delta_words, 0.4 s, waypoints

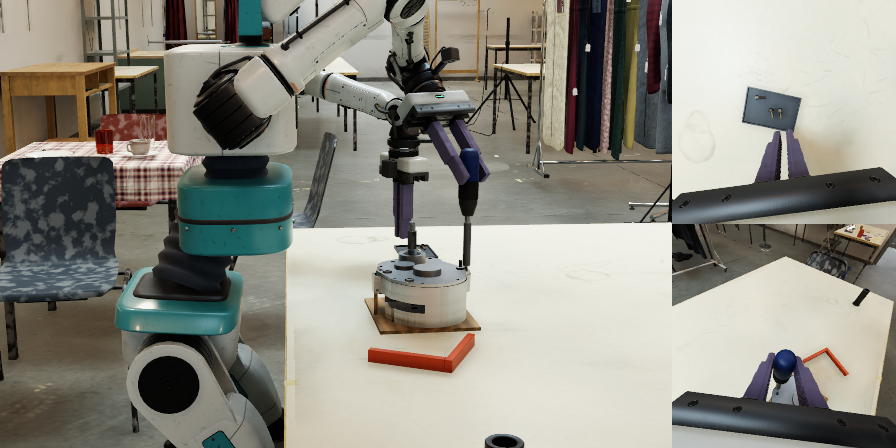R 228 267 1633, 38 71 -59, -84 0 -54, 34. L 141 461 2053, 0 100 0, 45 0 -89, 10. Base. Camera 519, 0 21 98, 100 1 0

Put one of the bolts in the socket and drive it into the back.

R down 1 away 1 tipaway 0 close 10 L right 0 open 1 B500500500
